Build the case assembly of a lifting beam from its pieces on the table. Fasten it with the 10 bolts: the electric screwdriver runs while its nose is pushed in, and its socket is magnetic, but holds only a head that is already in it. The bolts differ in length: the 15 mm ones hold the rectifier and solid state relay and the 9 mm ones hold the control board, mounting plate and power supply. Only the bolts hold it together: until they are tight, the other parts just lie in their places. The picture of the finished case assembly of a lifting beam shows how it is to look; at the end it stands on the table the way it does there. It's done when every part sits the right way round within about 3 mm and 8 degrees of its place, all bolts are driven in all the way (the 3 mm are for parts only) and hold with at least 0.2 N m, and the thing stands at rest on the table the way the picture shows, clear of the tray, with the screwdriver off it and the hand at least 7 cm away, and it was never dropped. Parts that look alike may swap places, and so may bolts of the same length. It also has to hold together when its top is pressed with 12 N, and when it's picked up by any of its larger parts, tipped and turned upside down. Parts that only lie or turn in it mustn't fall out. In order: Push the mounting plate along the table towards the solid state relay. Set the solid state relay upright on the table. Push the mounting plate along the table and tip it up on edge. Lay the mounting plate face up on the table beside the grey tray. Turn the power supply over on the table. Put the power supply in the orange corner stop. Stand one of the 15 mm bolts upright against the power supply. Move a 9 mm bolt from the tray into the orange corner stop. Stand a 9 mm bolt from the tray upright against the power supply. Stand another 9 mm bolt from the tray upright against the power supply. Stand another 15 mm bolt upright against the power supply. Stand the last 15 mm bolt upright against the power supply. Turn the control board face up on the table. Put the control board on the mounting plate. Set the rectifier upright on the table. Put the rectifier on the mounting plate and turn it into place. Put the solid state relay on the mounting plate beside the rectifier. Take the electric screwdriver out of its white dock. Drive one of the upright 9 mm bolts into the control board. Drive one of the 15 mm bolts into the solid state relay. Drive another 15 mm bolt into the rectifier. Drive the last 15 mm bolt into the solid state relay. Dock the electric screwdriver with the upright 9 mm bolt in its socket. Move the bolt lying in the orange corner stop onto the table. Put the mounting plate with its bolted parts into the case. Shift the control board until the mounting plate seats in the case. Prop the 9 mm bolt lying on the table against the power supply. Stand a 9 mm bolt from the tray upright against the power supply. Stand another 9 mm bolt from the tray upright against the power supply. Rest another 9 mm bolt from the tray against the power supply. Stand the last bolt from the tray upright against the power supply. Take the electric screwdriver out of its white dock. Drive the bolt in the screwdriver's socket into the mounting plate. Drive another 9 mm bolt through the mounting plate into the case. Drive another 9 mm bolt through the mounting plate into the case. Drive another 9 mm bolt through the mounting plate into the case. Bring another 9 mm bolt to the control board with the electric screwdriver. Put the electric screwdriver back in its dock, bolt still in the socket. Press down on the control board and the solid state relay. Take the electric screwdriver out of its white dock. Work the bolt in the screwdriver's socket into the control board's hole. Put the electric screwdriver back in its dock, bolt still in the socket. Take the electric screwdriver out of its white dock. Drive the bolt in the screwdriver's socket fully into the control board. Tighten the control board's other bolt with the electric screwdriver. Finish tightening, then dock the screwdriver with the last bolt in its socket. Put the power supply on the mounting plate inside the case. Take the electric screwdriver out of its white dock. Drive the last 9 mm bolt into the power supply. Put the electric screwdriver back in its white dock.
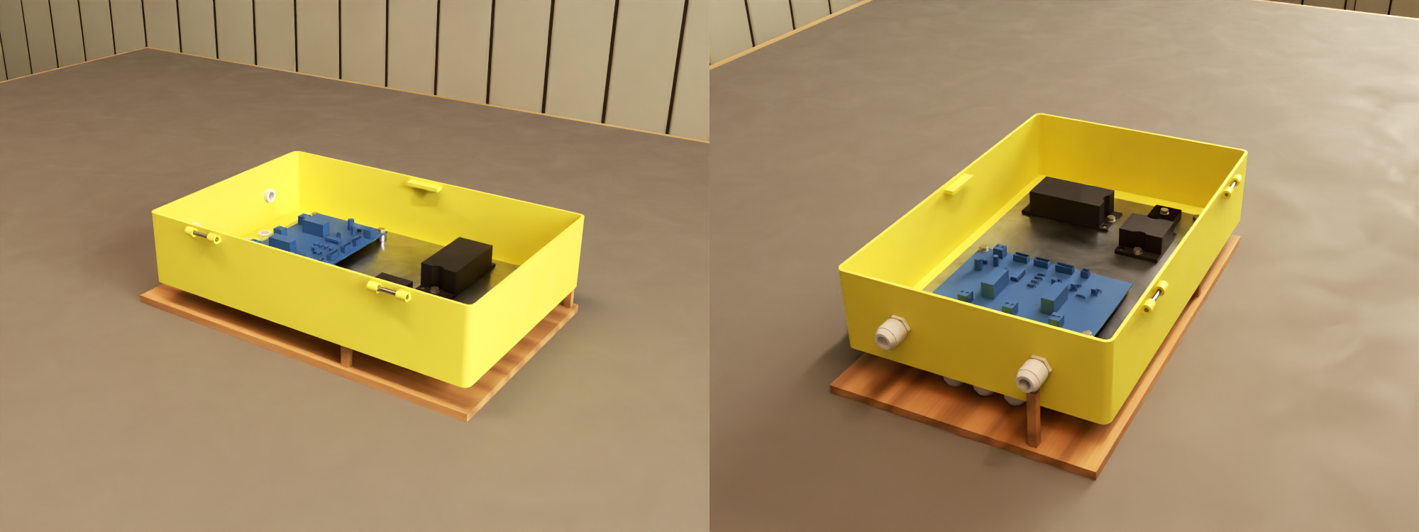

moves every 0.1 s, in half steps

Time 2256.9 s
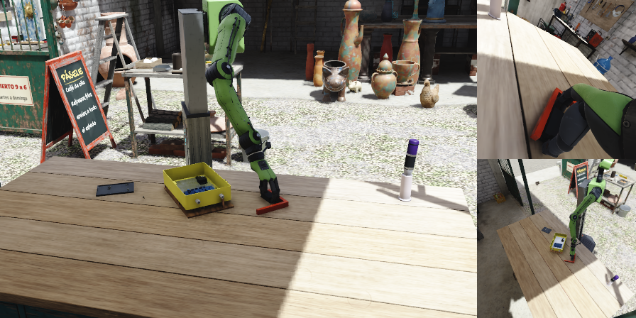C521 R523700673500600499549499413070t515505625i524589625m506589625r490540566e480593725

R503500501
hold
hold
Rt500504500i500495500m500495500
hold
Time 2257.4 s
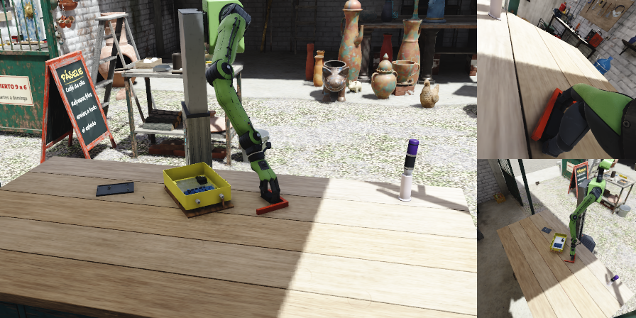C521 R523700673500600499549499413065t515506625i524587625m506587625r490540566e480593725

Rt500504500m500495500
Rt500504500i500495500m500495500
Rt500504500i500495500m500495500
Rt500504500i500495500m500495500
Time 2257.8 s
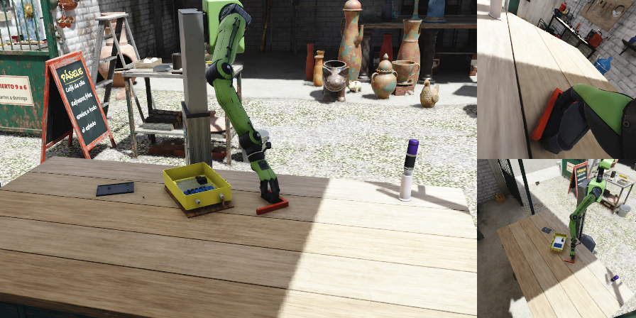C521 R523700673500600499549499413055t515511625i524581625m506581625r490540566e480593725

Rt500504500i500495500m500495500
Rt500499500i500495500m500495500
Rt500505500i500498500m500498500
Rt501515498i499495499m500495498r500500497
Rt502524496i499492498m500492497
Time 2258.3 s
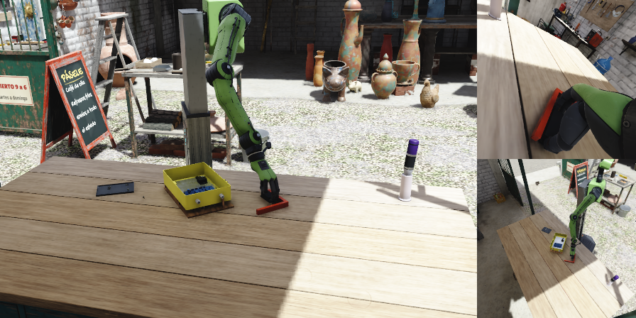C521 R523700673500600499549499413052t515511625i524578626m506578626r490540566e480593725

Rr500500497
Rt501522496i499488498m500488497r500500497
Ri499487499
Rr500500497
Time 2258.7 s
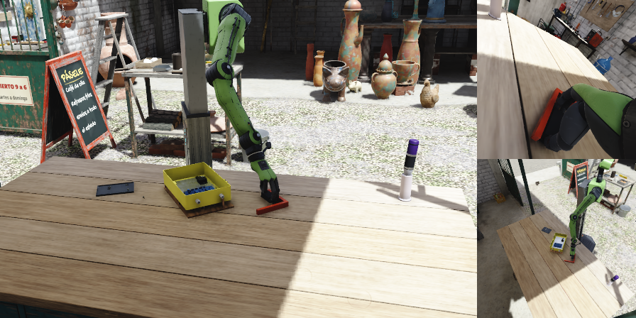C521 R523700673500600499549499413050t515514624i523579625m506578625r490540561e480593725

Rr500501497
Rt501522496
Rr500501497
hold
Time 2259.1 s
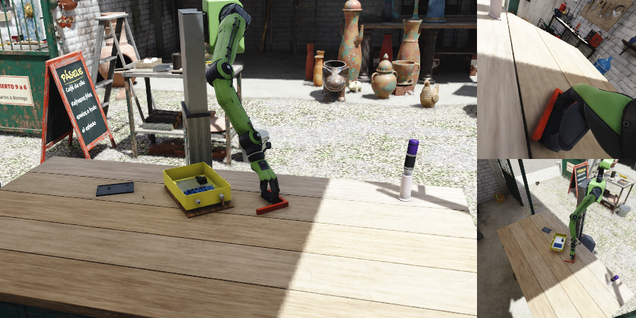C521 R523700673500600499549499413050t515514624i524578626m506578625r490541558e480593725

Rr500501498
hold
Rr500501499
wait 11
Rm499489498
hold
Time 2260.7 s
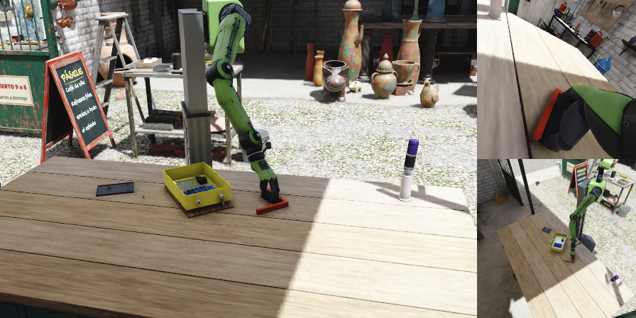C521 R523700673500600499549499413050t515514624i524578626m506578625r490543556e480593725

hold
hold
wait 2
Rt500522496
hold
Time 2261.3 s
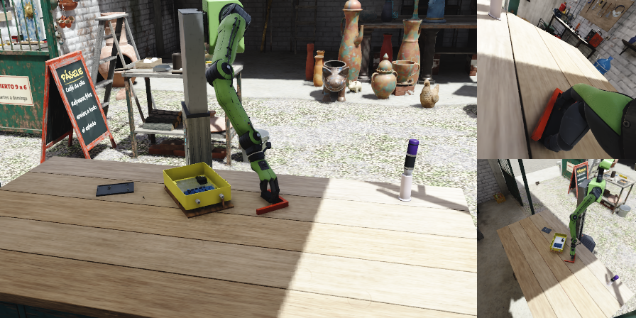C521 R523700673500600499549499413050t515514624i523578626m506578625r490543556e480593725

Rm500489497
hold
hold
hold
Rt502523496
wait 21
Rt501514499i500493499m500493499
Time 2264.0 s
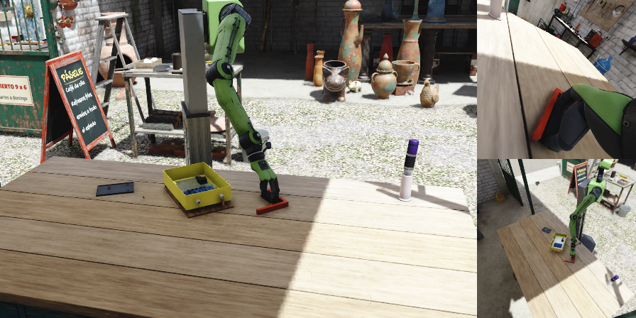C521 R523700673500600499549499413049t515514624i523578626m506578625r490543556e480593725

Rt500502500i500499500m500499500
Rt500499500i500501500m500501500
Rt500498500i500503500m500503500
Rt500497500i500504500m500504500
Rt500495500i500507500m500506500r500499502
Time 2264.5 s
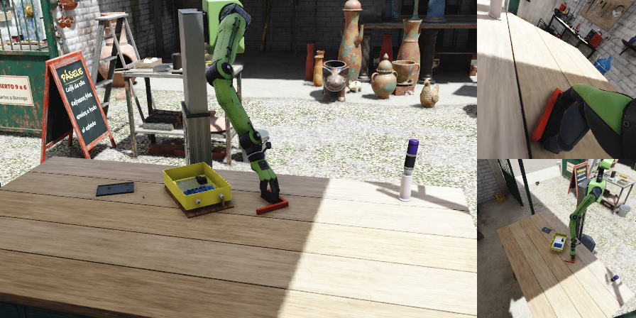C521 R523700673500600499549499413056t514510624i524581626m506581625r490543556e480593725

Rt500494500i500507500m500506500r500499505
Rt500497500i500504500r500499505
Rr500499506
Rr500499505
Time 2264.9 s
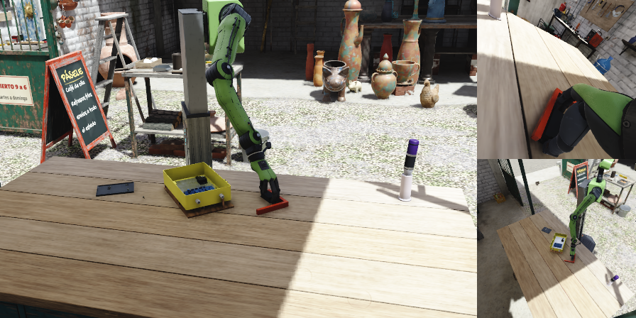C521 R523700673500600499549499413066t514506624i524587626m506587625r490541561e480593725

Rr500499504
hold
Rr500500501
Rr500500501
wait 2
R500498500
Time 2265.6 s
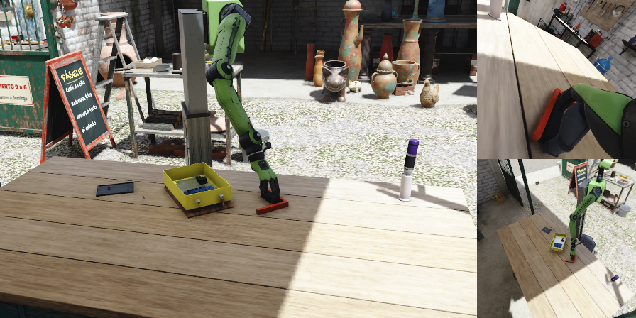C521 R523700673500600499549499413066t514506624i524587626m506587625r490540566e480593725

R500496500
R500494500
R498490501
R498486501
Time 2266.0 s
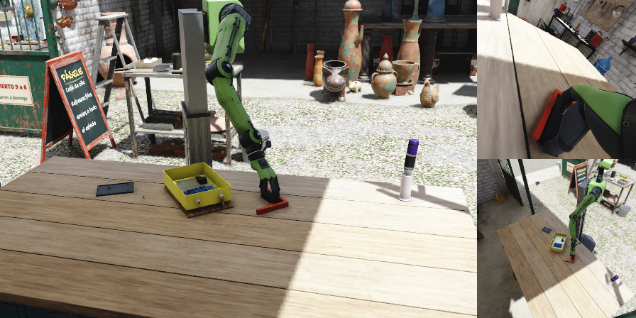C521 R523699673499600499549499413066t514506624i524587626m506587625r490540566e480592724

R500480500
R500474500
R500470500503500501500
R498472501
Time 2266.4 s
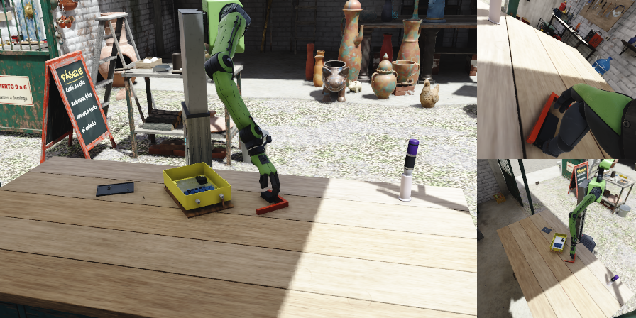C521 R523694673499600500549500413066t514506624i524587626m506587625r490540566e480585721

hold
R501494502
hold
hold
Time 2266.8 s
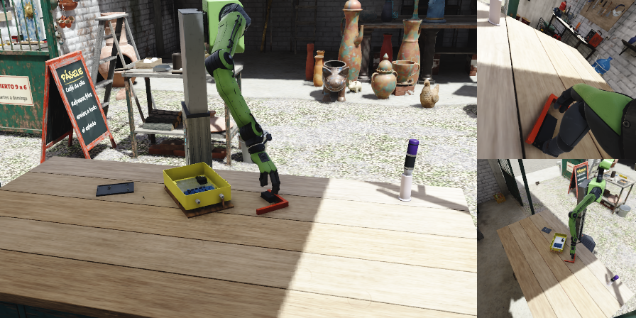C521 R523692673499600500549501413066t514506624i524587626m506587625r490540566e480582719

hold
hold
hold
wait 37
Rt501499500i500502500m500498499
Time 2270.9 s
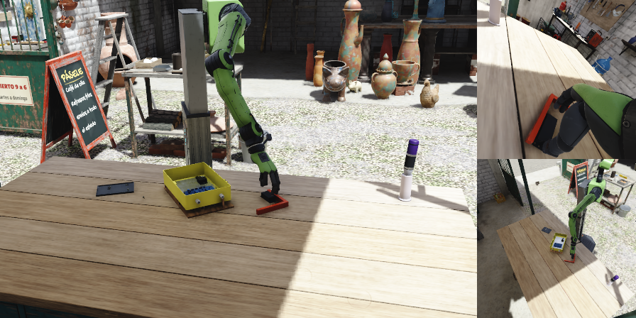C521 R523692673499600500549501413066t514506624i524587626m506587625r490540566e480582719

Rt500495501i497507501m499484493
Rt500488500i494513500m499464475
Rt500485499i493515498m500462459
Rt501488498i495510497m501478462
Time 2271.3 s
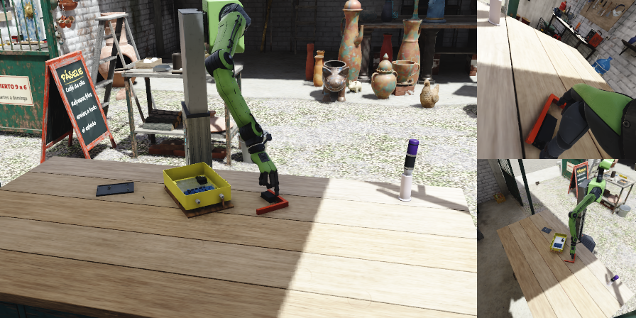C521 R523692673499600500549501413068t515492624i517603625m505547592r490540566e480582719

Rm501492478
hold
Ri499503499m500499495
hold
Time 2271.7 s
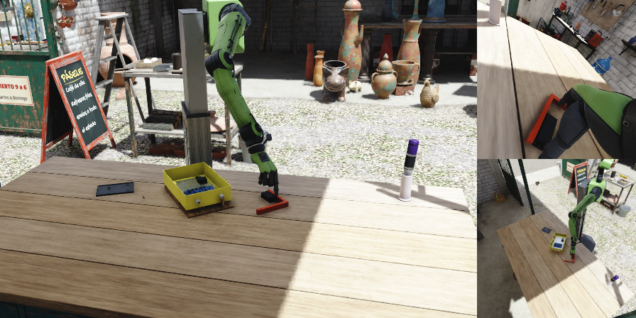C521 R523692673499600500549501413070t515488623i516603625m506544576r490540566e480582719

Rm500500497
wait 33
Rt500505501i500498500
Rt500514501i500490501
Rt500515500i500488501
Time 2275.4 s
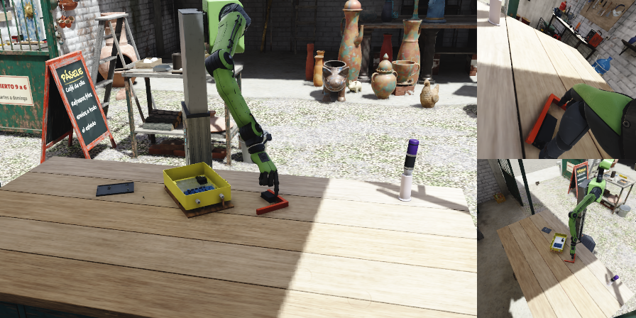C521 R523692673499600500549501413058t515498625i515598625m506544575r490540566e480582719

Rt500512495i500485494
Rt500510490i500486488
Rt500511484i501487484
Rt500511487i501489489
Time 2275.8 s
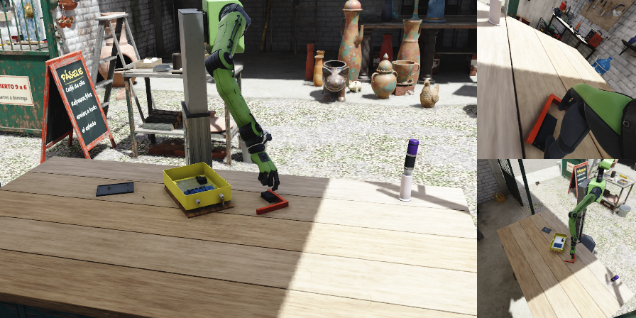C521 R523692673499600500549501413033t516513612i516579611m506544575r490540566e480582719

Rt501512492i501490495
Rt501510497i501490499
Rt502512499i502487500
Ri502489500
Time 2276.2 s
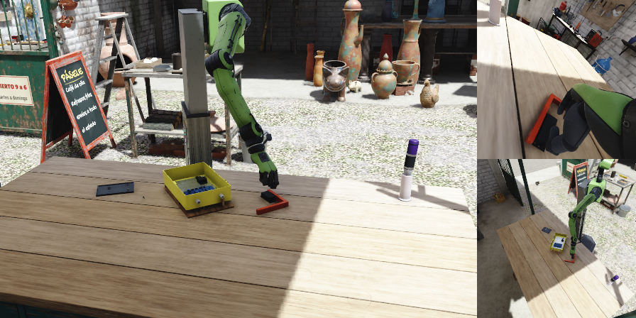C521 R523692673499600500549501413012t517527607i518565609m506544574r490540566e480582719

Ri501494500
Rt500505500i500497500
Rt499499500i500498499
Rt499501498i501492496m500500498r500500498
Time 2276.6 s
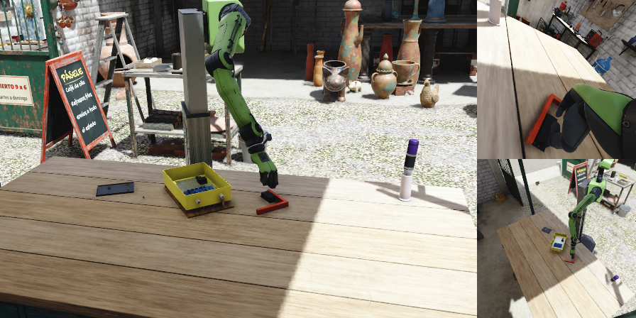C521 R523692673499600500549501413006t517531607i518560608m506544574r490540566e480582719

Rt501510494i503486492m500500497r500500497
Rt502515492i503485491m500500497r500500497
Rt500496502i498507503m500500499r500500499
Rt500496504m500500503r500500503
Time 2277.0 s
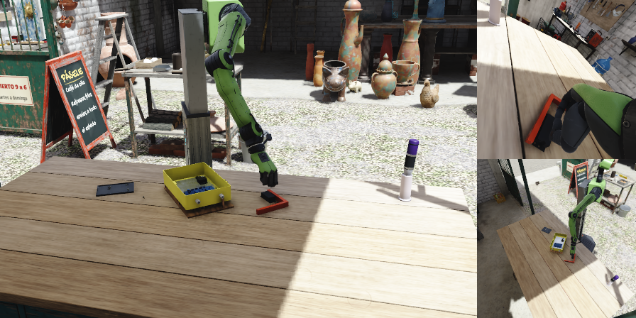C521 R523692673499600500549501413000t518536604i520554605m506544571r490540563e480582719

Rm500500503
hold
hold
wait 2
R499496498498500501500
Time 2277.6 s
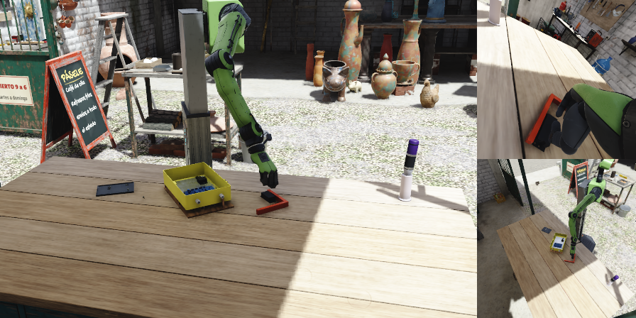C521 R523692673499600500549501413003t518534606i519560607m506544574r490540566e480582719

R500492496495502503500
R501486493489506505500
R503480492486508507500
R502472490481510507500
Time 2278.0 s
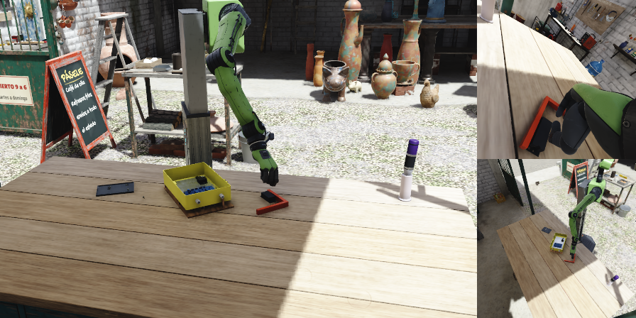C521 R524689671495600492545495411003t518534606i519560607m506544574r490540566e481580718

R500466491477514508500
R501458493475514507500
R500452496473514508500
R500446500470514507500e514476493
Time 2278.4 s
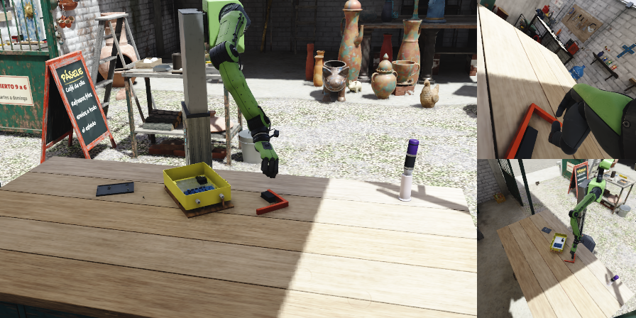C521 R524680669488596474537480409003t518534606i519560607m506544574r490540566e485575716

R500444504469514506500
R499444507469512506500
R498446510471510505500
R499450512475508503500
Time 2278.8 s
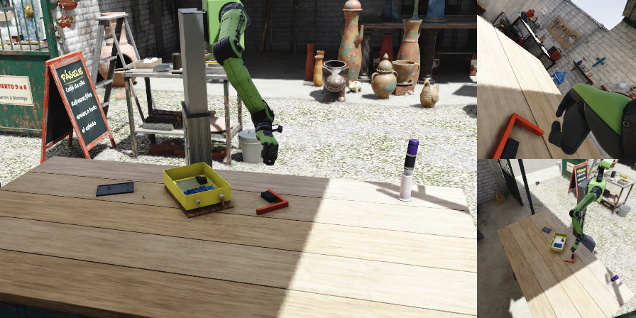C521 R523668670483588456530463412003t518534606i519560607m506544574r490540566e488570714

R499456512478506501500
R499464512483504501500
R499474507487502502500
R500486504
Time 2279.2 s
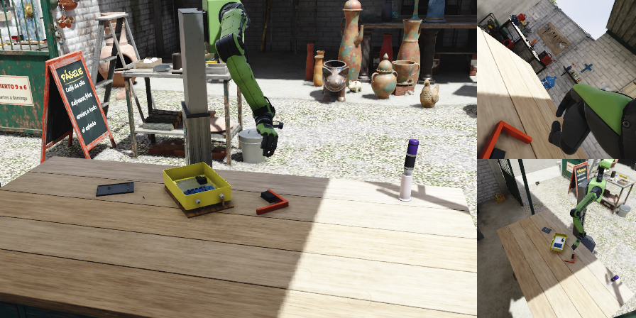C521 R523661671481583447529454416003t518534606i519560607m506544574r490540566e491567713

R499496503497500499500
R500500500
R500500500
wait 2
B500500499
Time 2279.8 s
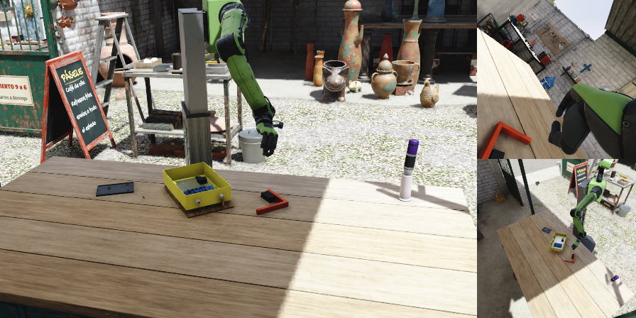C521 R523661671481583447528453416003t518534606i519560607m506544574r490540566e491567713

R495500498 B500500494
R482502495498502501500 B500500485
R464504490498506501500 B500500474
R455506488497508499500 B500500465
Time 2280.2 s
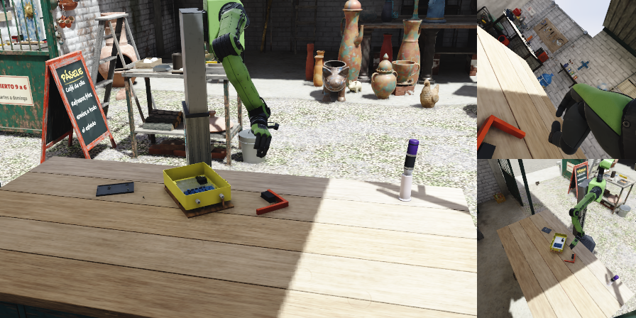C521 R513661668478582448524453415003t518534606i519560607m506544574r490540566e485567713

R453506489497510499500 B500500457
R456508492498510501500 B500500449
R457508494498510501500 B500500442
R460508495498508501500 B500500435
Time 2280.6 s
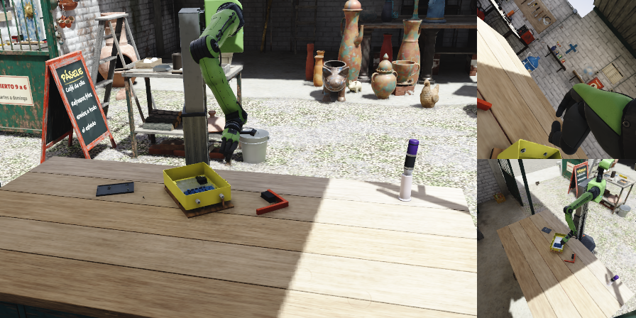C521 R480663663467582453505452413003t518534606i519560607m506544574r490540566e464568713

R462506498498508501500 B500500429
R465506501498506501500 B500500424
R470504503498506501500 B500500420
R476504505498506501500 B500500417
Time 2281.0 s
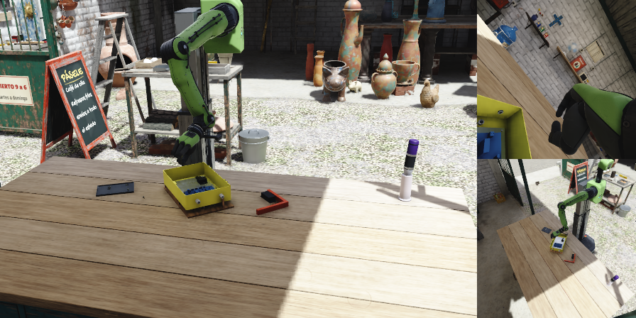C521 R436664666455581463483451414003t518534606i519560607m506544574r490540566e435569720

R480502505 B500500415
R485502505500502500500 B500500414
R491500504 B500500414
B500500415
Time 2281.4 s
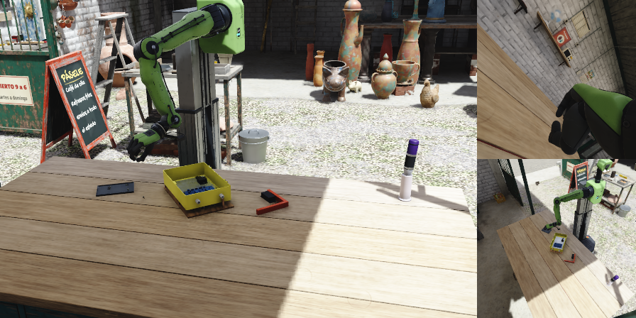C521 R393665681447581476460451422003t518534606i519560607m506544574r490540566e407570733

B500500416
R505498497 B500500419
R510498493 B500500423
R515496490500496500500 B500500429
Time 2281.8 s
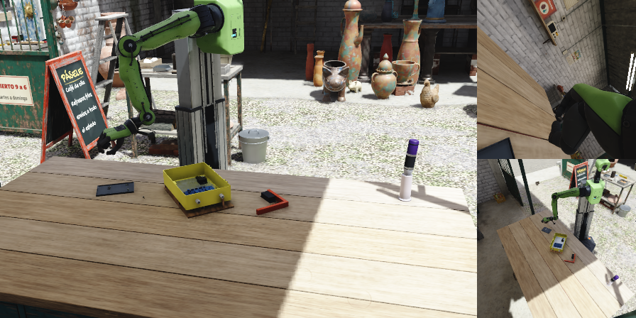C521 R360665703443581489444451433003t518534606i519560607m506544574r490540566e386570750

R518496487 B500500434
R521494483500494500500 B500500441
R526494479500494500500 B500500449
R526492475500492500500 B500500457
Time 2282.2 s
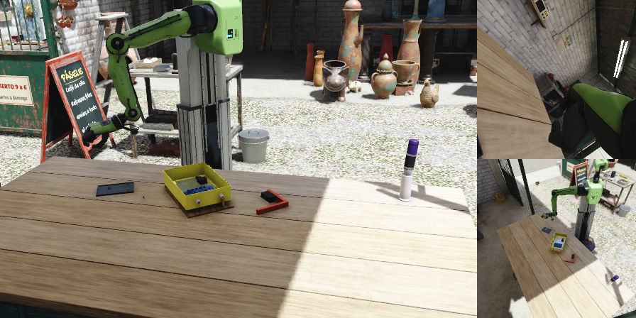C521 R343664720442581497435451442003t518534606i519560607m506544574r490540566e373569764

R528492471499490498500 B500500465
R530492470499490498500 B500500474
R531492468499490498500 B500500483
R532490465500490500500
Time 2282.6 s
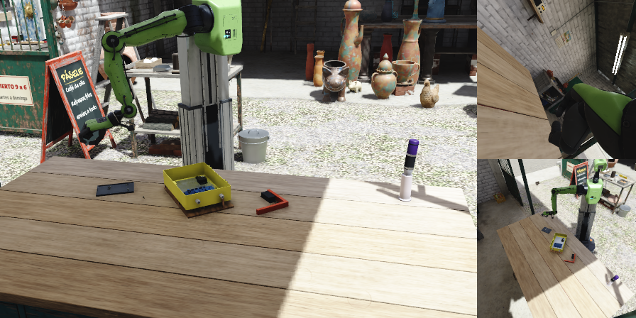C521 R340662724443582497433452443003t518534606i519560607m506544574r490540566e369567768

R530492466502490499500
R528496469
R518498478499496498500
R510498489
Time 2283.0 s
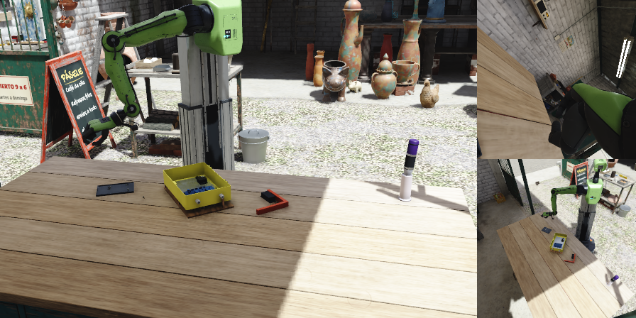C521 R345661718444583495436453439003t518534606i519560607m506544574r490540566e370567765

R503498496500498500500
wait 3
R501500502
hold
R500500500
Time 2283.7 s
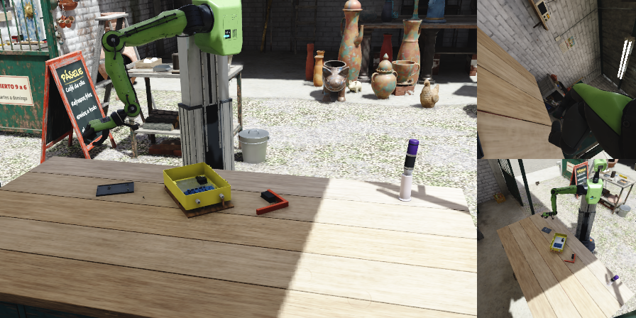C521 R345661718444583495436453439003t518534606i519560607m506544574r490540566e370567765

hold
R500506500
R500508500
hold
hold
